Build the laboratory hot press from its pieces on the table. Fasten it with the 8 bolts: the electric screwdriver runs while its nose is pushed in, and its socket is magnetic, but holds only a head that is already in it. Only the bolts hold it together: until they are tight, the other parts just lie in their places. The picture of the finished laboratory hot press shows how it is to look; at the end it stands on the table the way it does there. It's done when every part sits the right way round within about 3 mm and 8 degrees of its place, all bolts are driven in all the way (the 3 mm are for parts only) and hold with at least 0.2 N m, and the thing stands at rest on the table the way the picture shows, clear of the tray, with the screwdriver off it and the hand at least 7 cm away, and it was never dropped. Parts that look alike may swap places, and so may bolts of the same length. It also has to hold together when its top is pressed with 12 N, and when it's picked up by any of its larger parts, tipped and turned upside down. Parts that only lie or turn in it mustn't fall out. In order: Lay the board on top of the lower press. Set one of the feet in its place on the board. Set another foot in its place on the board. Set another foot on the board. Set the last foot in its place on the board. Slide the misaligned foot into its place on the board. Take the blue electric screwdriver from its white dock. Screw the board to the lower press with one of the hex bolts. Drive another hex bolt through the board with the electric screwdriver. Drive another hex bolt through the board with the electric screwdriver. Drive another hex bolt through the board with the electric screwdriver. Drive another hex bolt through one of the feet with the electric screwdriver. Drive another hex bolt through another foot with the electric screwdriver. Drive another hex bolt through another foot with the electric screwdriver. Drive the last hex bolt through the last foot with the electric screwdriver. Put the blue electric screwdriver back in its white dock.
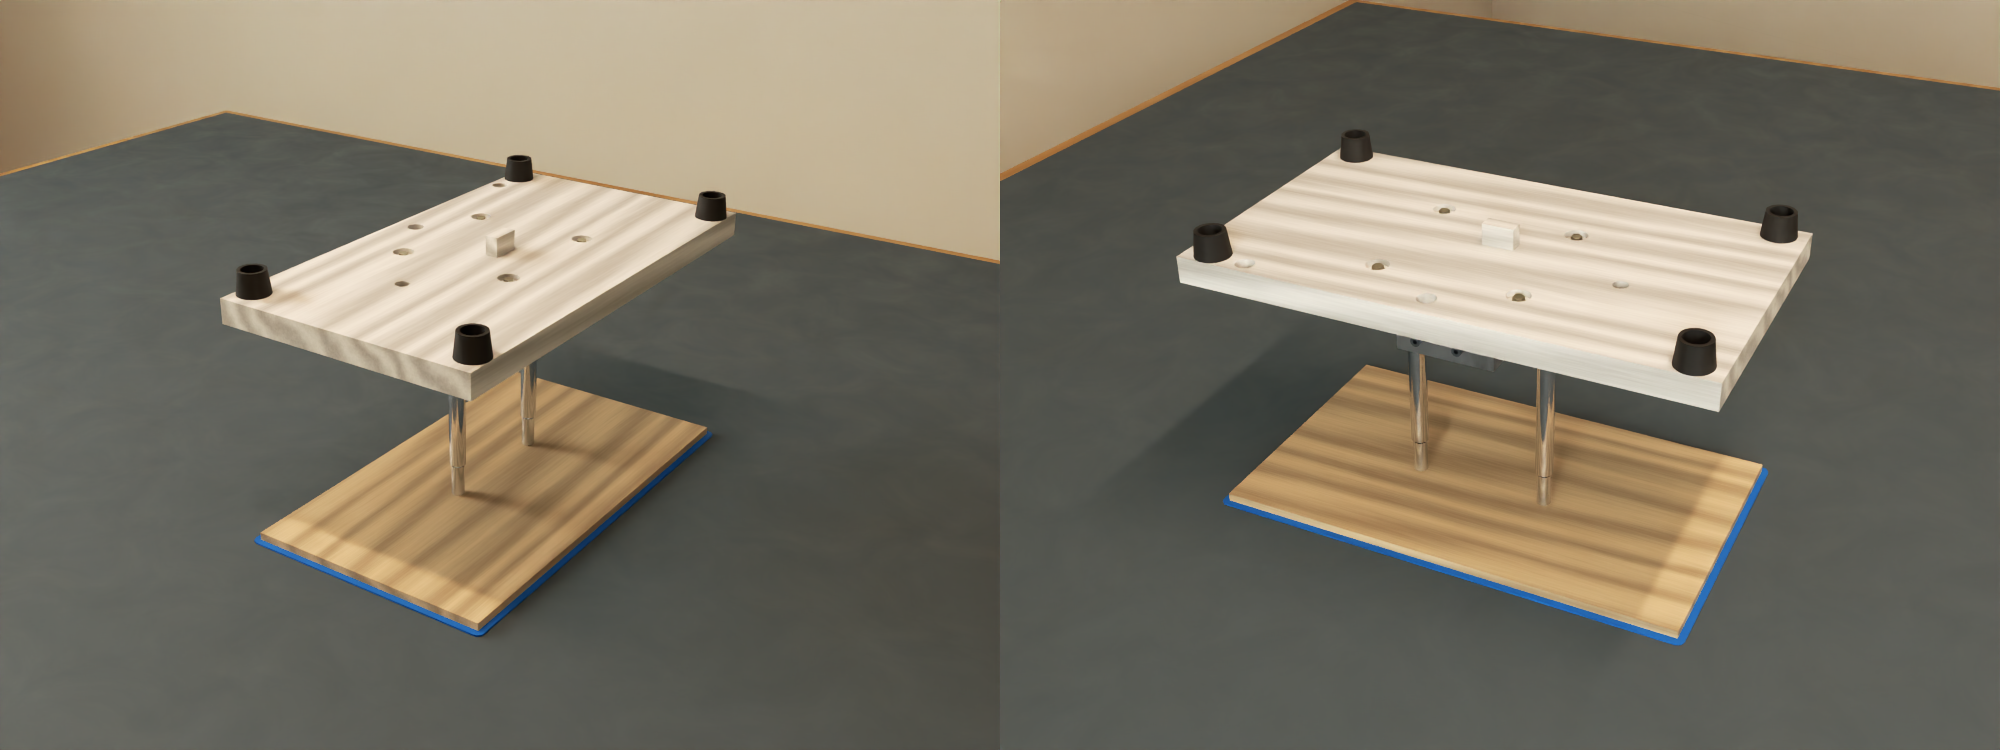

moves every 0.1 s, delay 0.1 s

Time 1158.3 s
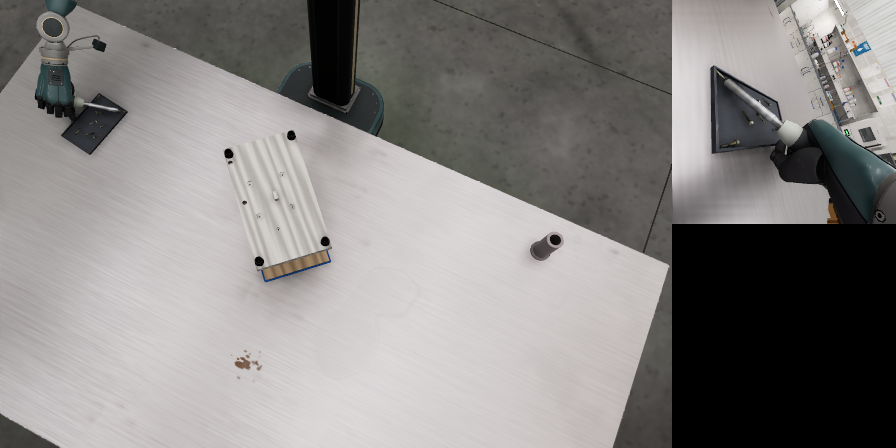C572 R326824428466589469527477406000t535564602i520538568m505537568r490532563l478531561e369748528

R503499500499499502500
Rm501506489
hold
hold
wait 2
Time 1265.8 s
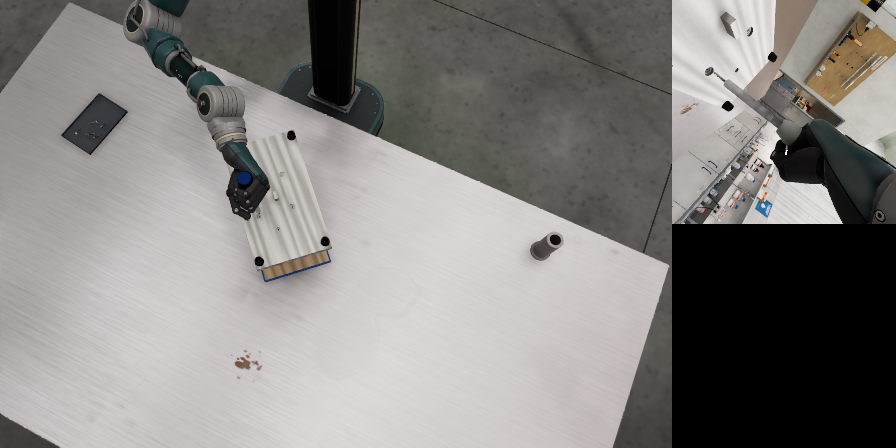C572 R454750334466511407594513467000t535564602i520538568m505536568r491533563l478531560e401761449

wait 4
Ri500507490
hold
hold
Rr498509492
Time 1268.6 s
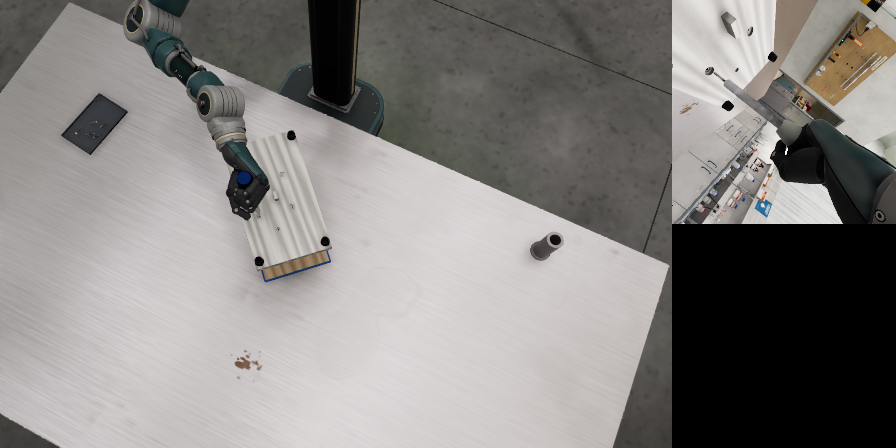C572 R454750334466510407594513467000t535564602i520538568m505536568r491533563l478531560e401762450

R501502500
R501503500
R502503501
R502502501r498509492
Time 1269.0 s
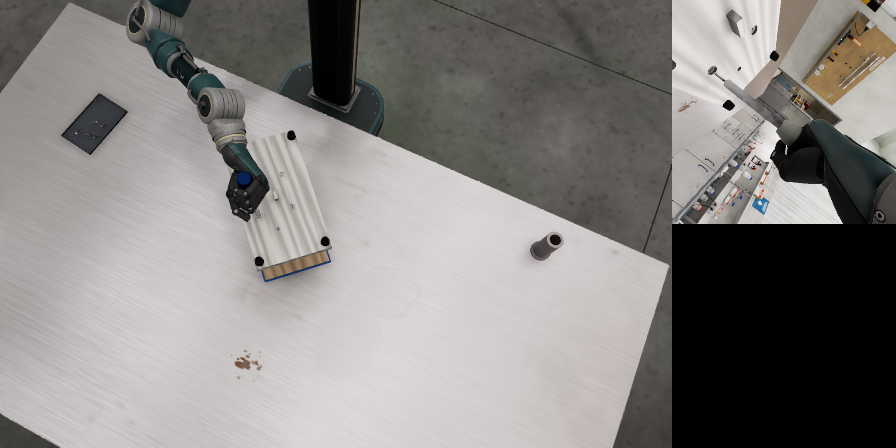C572 R453751334466509406594512467000t535564602i520538568m505536568r491533563l478531560e402763450

hold
R501501500
hold
R501501501
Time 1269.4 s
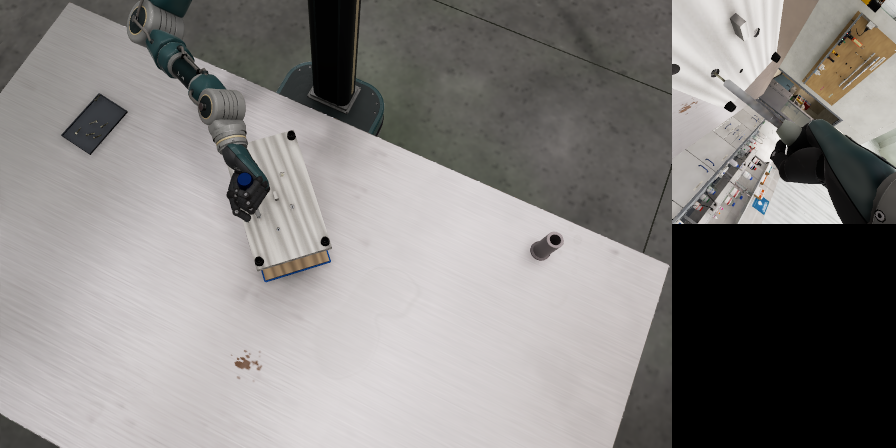C572 R453752334466508406594512467000t535564602i520538568m505536568r490533563l478531560e402763451

R501501501
R501501501r499509492
R501502500
R502499500
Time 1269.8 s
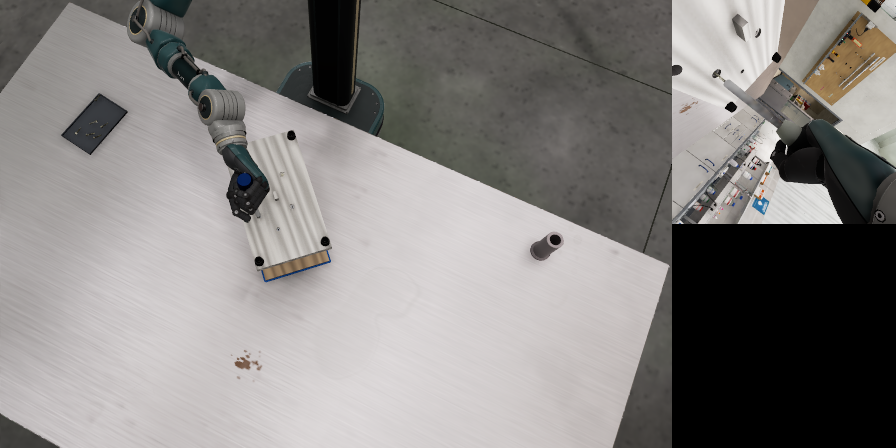C572 R453752334466508406594512467000t535564602i520538568m505536568r490533563l478531560e402763451

hold
R502499501
hold
hold
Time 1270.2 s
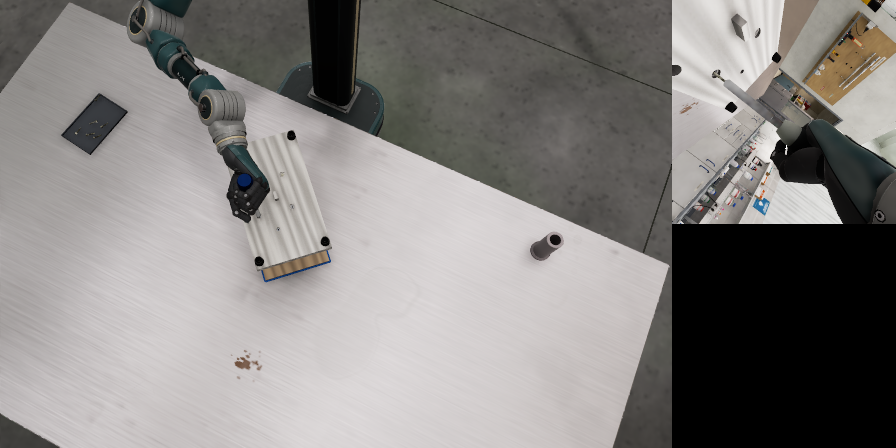C572 R454752334466509406594512467000t535564602i520538568m505536568r490533563l478531560e402763451

Rr500509492
hold
hold
hold
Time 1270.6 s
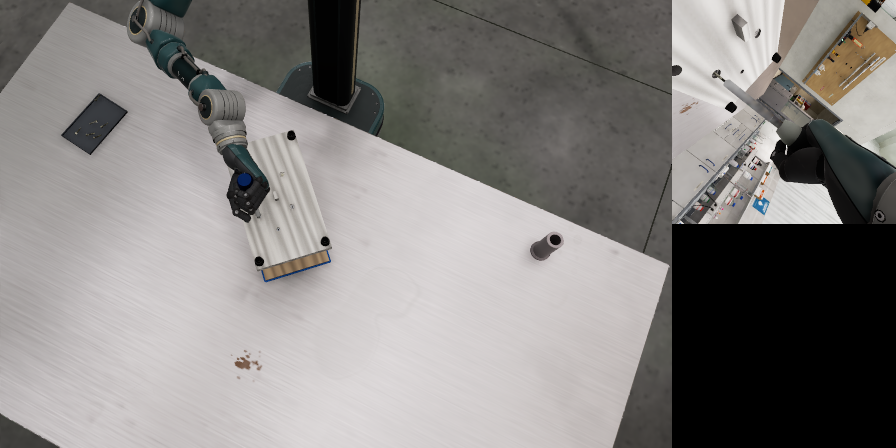C572 R454752334466509406594512467000t535564602i520538568m505536568r491533563l478531560e402763451

hold
hold
Rl499511488
Rr499509492
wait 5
Rr498509491
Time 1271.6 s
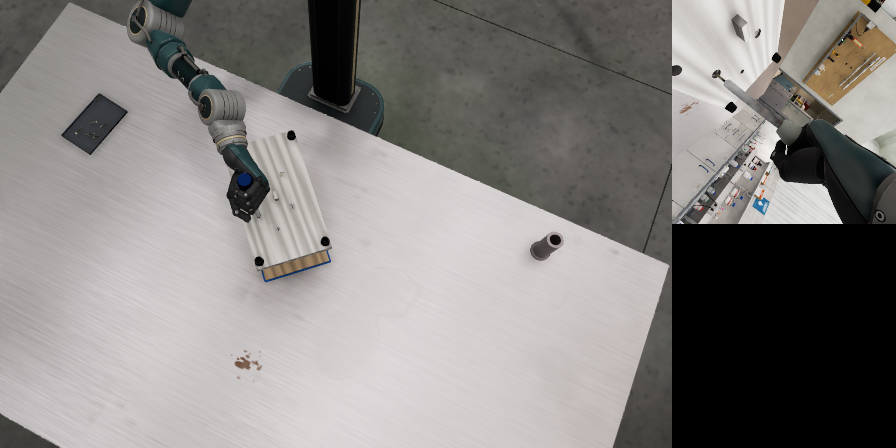C572 R454752334466509406594512467000t535564602i520538568m505536568r490533563l478531560e402763451

hold
hold
hold
hold
Rr499509492
hold
hold
hold
hold
Rm501507492
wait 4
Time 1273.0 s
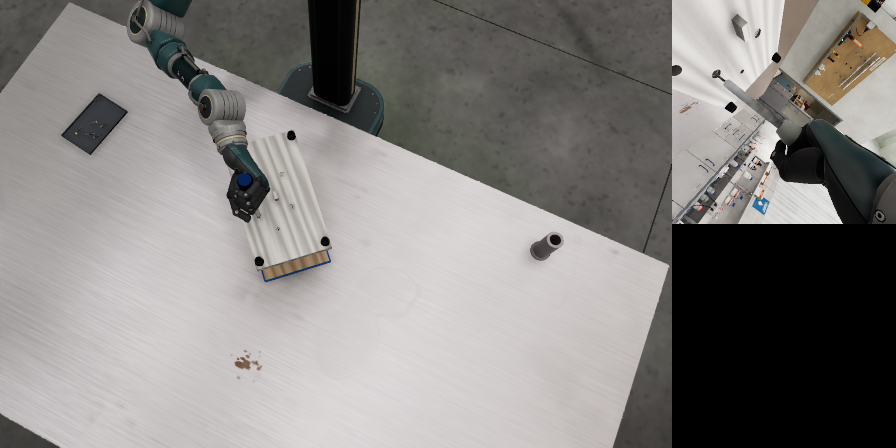C572 R454752334466509406594512467000t535564602i520538568m506536568r490533563l478531560e402763451

Rm499508492
Rr500509492
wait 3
Rl499510487
R501500501
R502500502
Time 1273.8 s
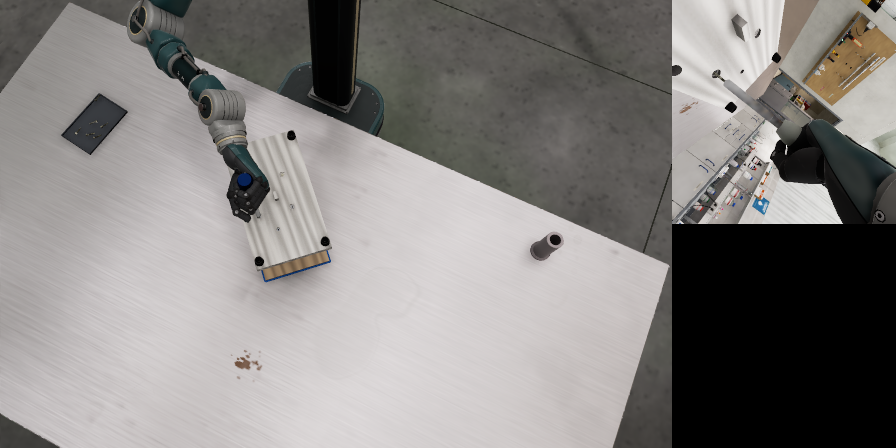C572 R453752334466509406594512467000t535564602i520538568m505536567r491533563l478531560e402763451

R502501503r499509492
hold
R500500501
hold
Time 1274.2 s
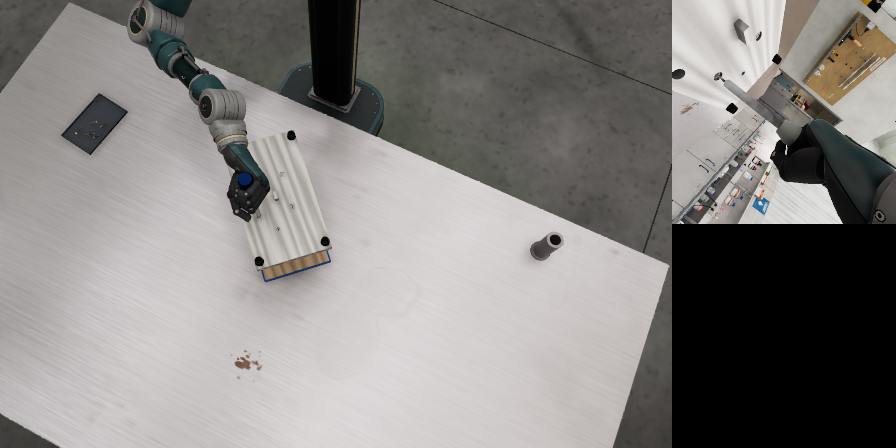C572 R453752334466508406594512467000t535564602i520538568m505536567r491533563l478531560e402764451

R500500499
Rr498509492l500510488
R502500498
R504500499
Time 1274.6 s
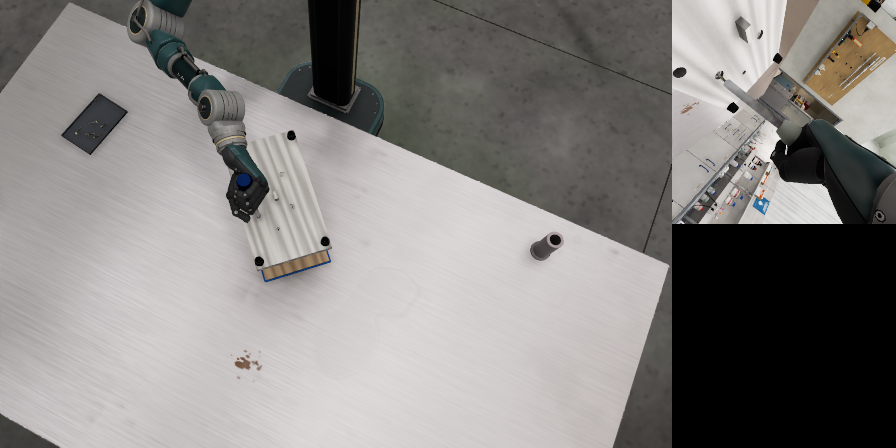C572 R453753334466509406594512467000t535564602i520538568m505536567r490533563l478531560e402764451

R504501501
R504501502
R502501503
R501500503
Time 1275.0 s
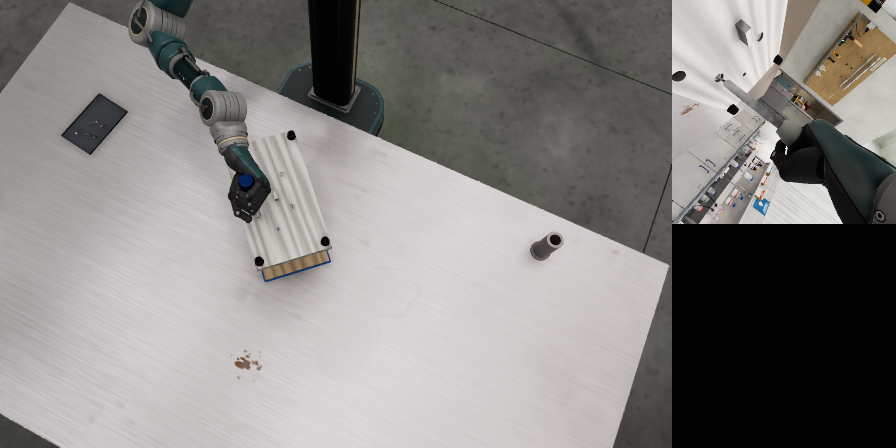C572 R454753334466509406594513467000t535564602i520538568m505536567r490533563l478531560e402764451

R500500502
R500500501i501507489r499509491
R501501500m500508493
hold
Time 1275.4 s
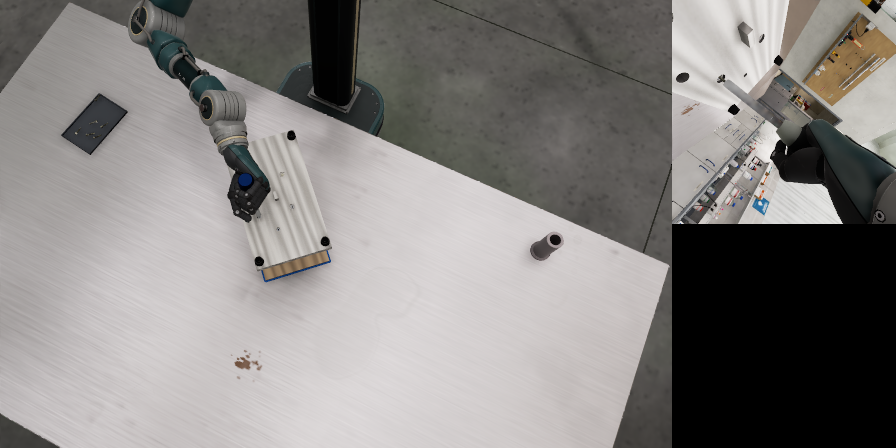C572 R454754334466508406594512467000t535564602i520538568m505536568r490533563l478531560e402765452

R502500500
R501500500r500509492
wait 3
Ri500507490
Rr499509492e493490497
hold
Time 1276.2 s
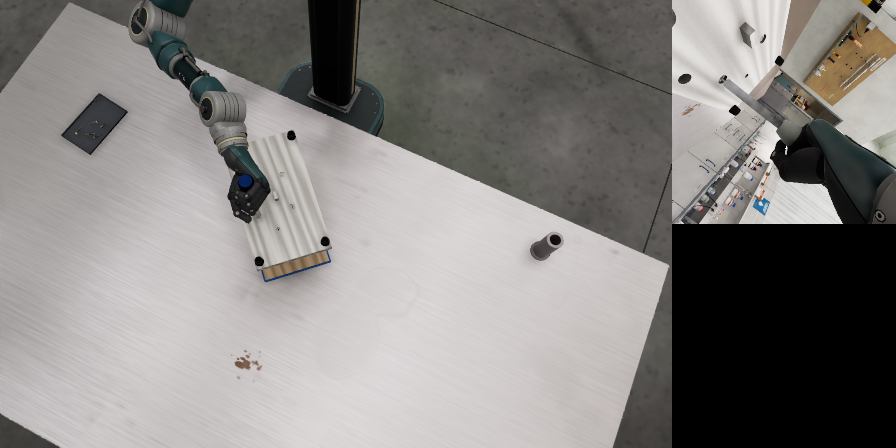C572 R454754334466509406594512467000t535564602i520538568m506536568r491533563l478531560e401763451

hold
hold
hold
hold
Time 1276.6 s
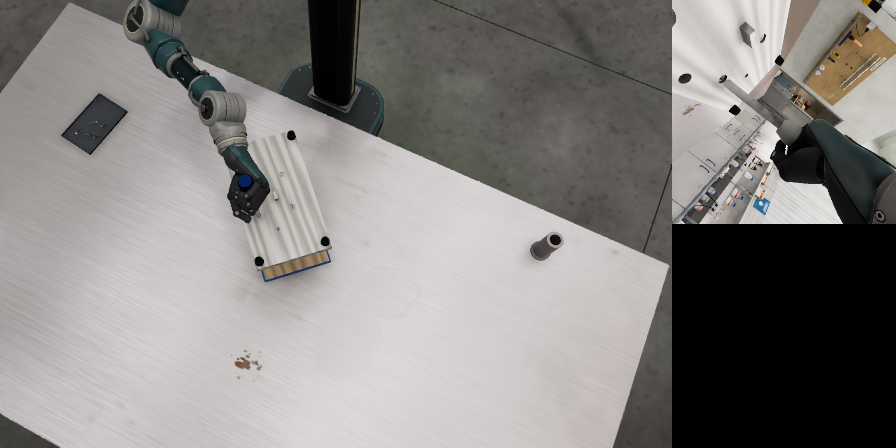C572 R453754334466509406594512467000t535564602i520538568m506536568r491533563l478531560e400762451

hold
Rr498509492
hold
Rm500508492
hold
hold
hold
hold
Ri501507490r499509492
Rl499510487
hold
hold
hold
hold
Rr500509492
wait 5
Rl500510487
Rr499509491
hold
hold
Rm499508492
Rr498509492
hold
R502501501
R502504501
R502506500499500500500
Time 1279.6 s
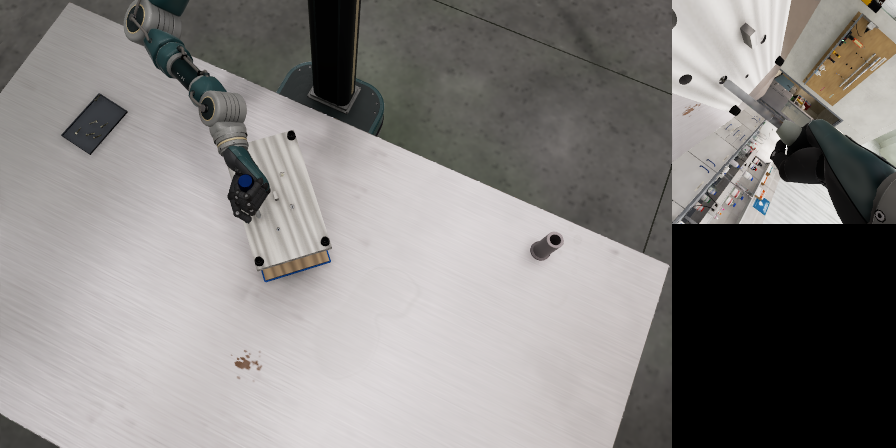C572 R454755334466509406594512467000t535564602i520538568m505536567r490533563l478531560e401763451

R501507500r499509492
R501507500l500510488
hold
R501506500499500501500m500508492
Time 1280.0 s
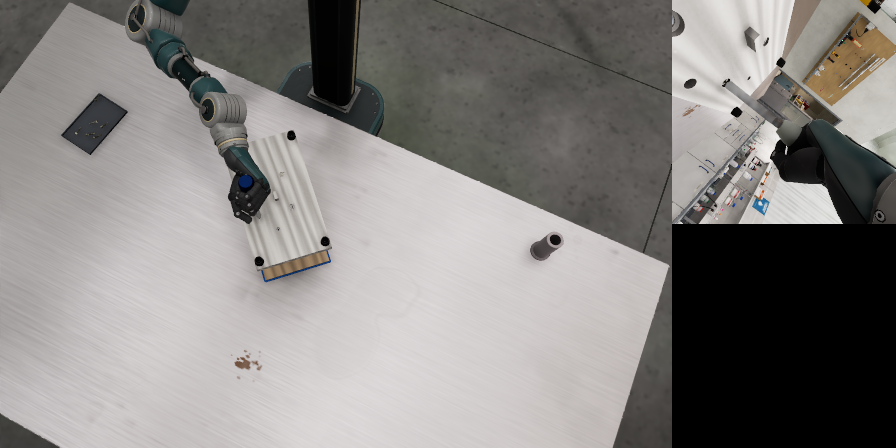C572 R454756334466508406594512467000t535564602i520538568m505536567r490533563l478531560e401763451

hold
hold
R501505500
hold
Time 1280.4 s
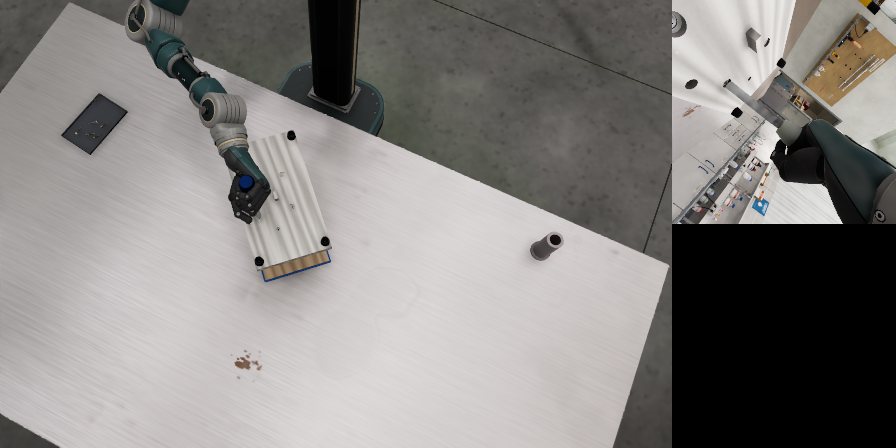C572 R454756334466508406594512467000t535564602i520538568m505536567r490533563l478531560e401763451

R501506500r500509492
hold
hold
Rl499510488
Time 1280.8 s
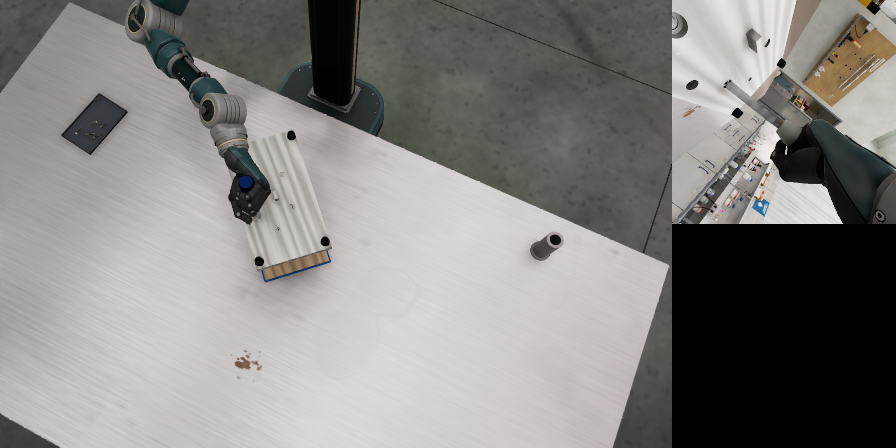C572 R454756334466508406594512468000t535564602i520538568m505536567r491533563l478531560e401763451

Rm501508493
hold
Rr499509492
R501506500
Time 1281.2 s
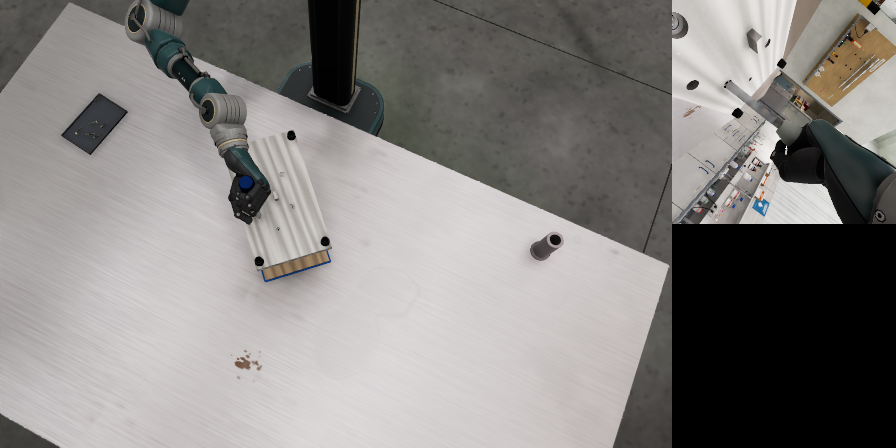C572 R454756334466508406594512468000t535564602i520538568m506536568r491533563l478531560e401763451

hold
hold
Rm500508492
hold
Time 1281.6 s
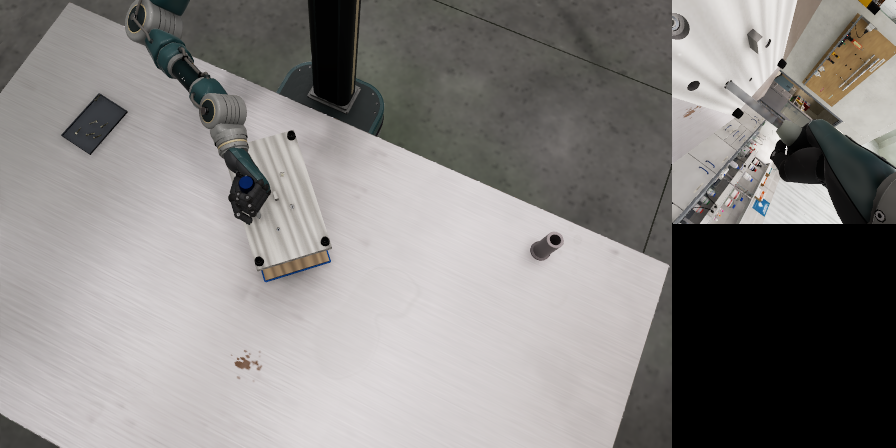C572 R454756334466509406594512468000t535564602i520538568m506536568r491533563l478531560e401763451

Rm499508492
hold
R501506501
hold
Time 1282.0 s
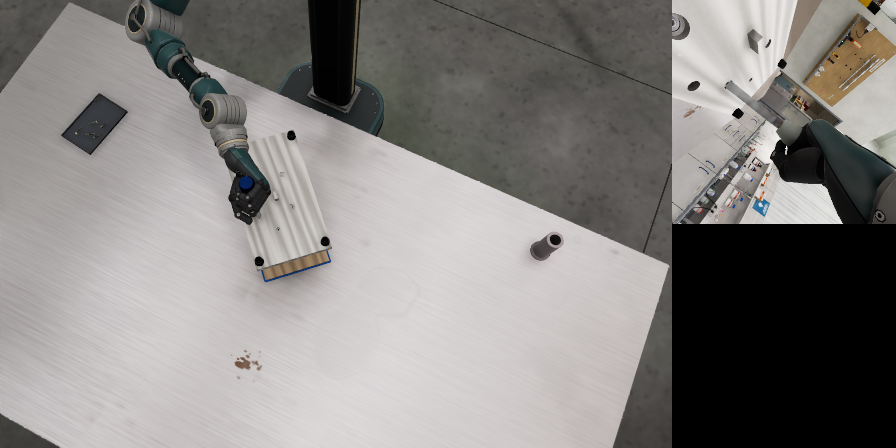C572 R454756334466509406594512468000t535564602i520538568m505536568r491533563l478531560e401763451

hold
R501505500
Ri500507490
R501506500l500511488
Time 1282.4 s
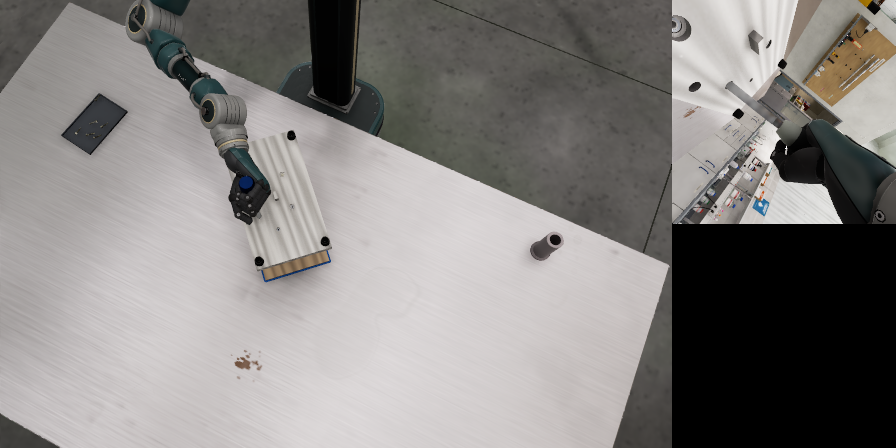C572 R454757334466508406594512467000t535564602i520538568m505536568r491533563l478531560e401764452

hold
hold
hold
hold
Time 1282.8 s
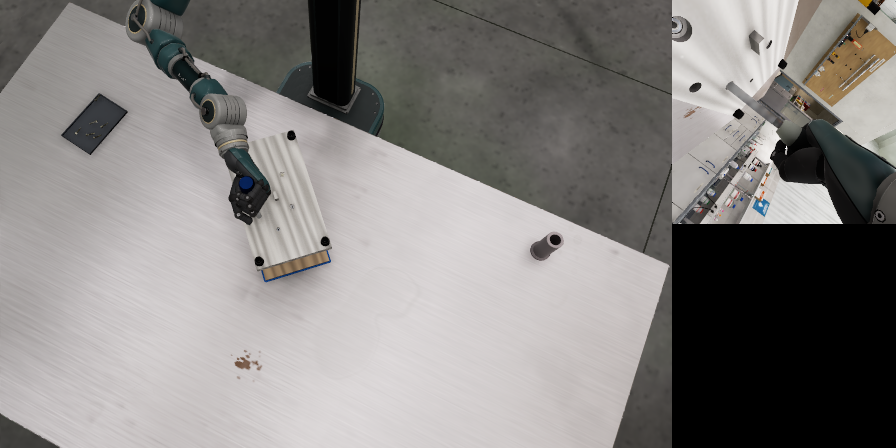C572 R454757334466509406594512468000t535564602i520538568m505536568r491533563l478532560e401764452

Ri501507490
R501506500m500508493
Rr498509492
hold
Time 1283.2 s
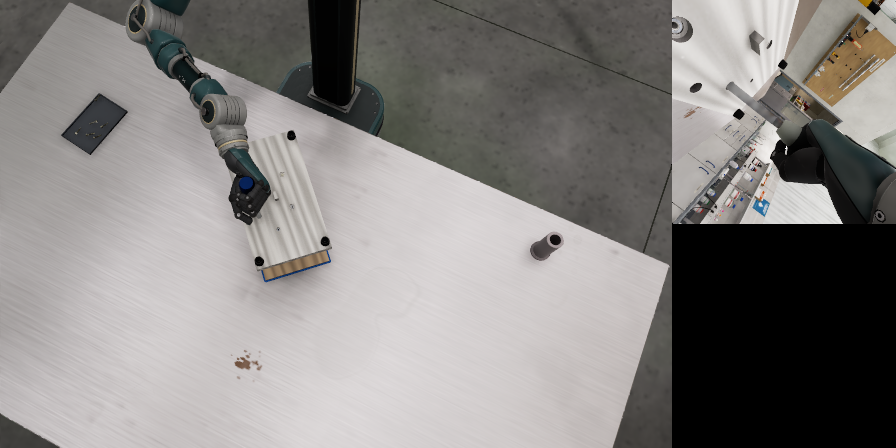C572 R454757334466509406594512468000t535564602i520538568m505536568r491533563l478532560e401764452

hold
Rr499509492l499510487
R501506501
hold
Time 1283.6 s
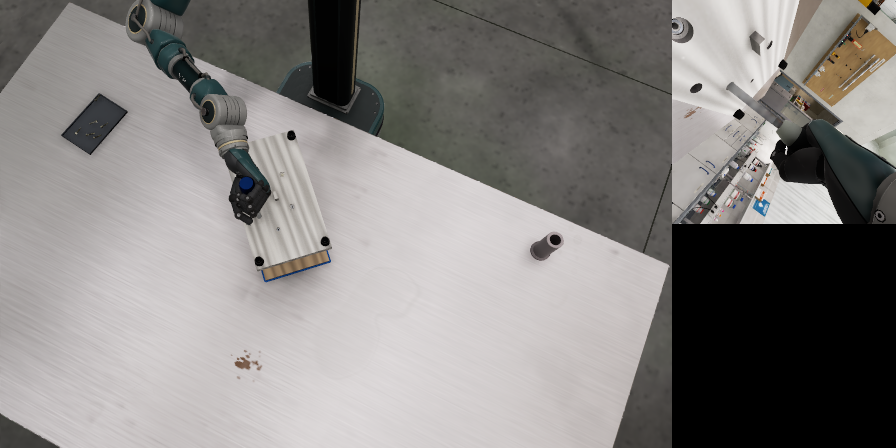C572 R454757334466509406594512468000t535564602i520538568m505536568r490533563l478531560e401764452

hold
R501506500
Rm501508492
Rr500509492
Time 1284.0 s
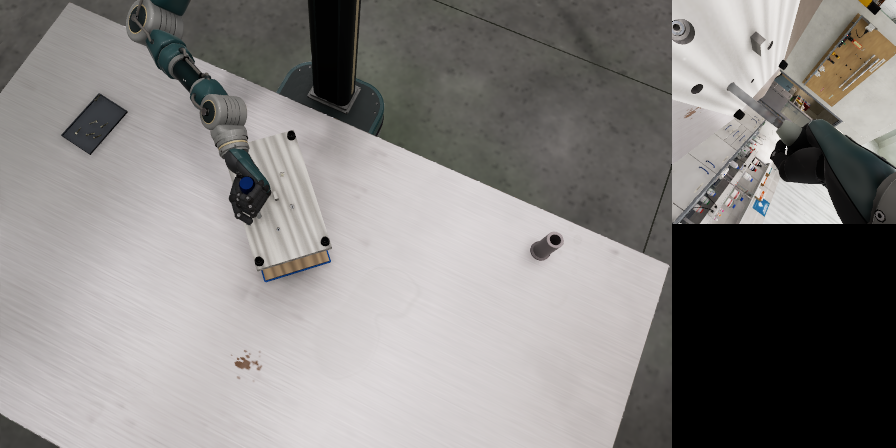C572 R454757334466508406594512468000t535564602i520538568m505536568r490533563l478531560e401764452

hold
hold
Rl500510487
R501506501
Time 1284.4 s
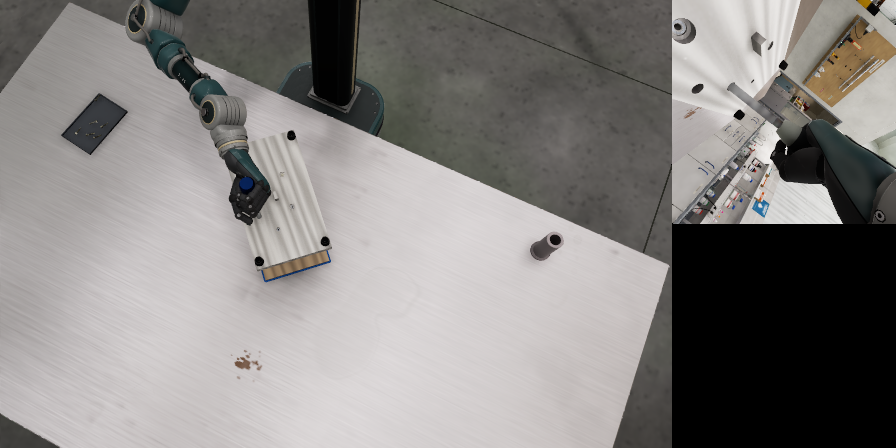C572 R454757334467508406594512468000t535564602i520538568m506536568r491533563l478531560e401764452

Rm500508492
hold
Rm499508492
hold
hold
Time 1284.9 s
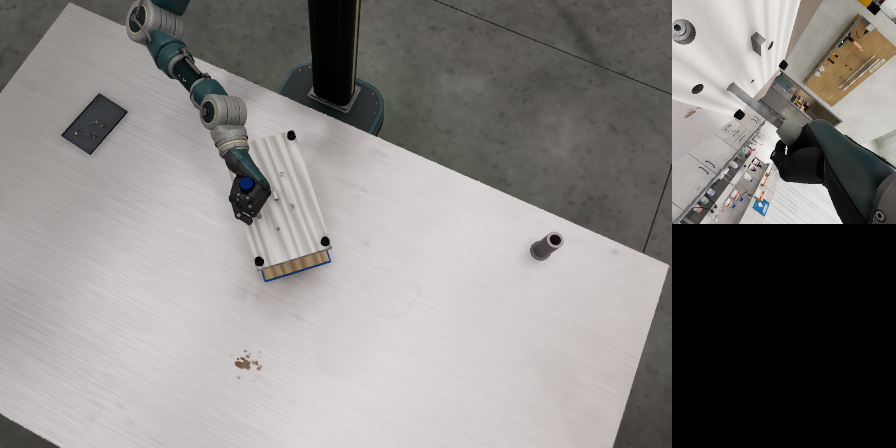C572 R454757334466508406594512468000t535564602i520538568m506536568r491533563l478531560e401764452

hold
Re495495500
Rr499509491
hold
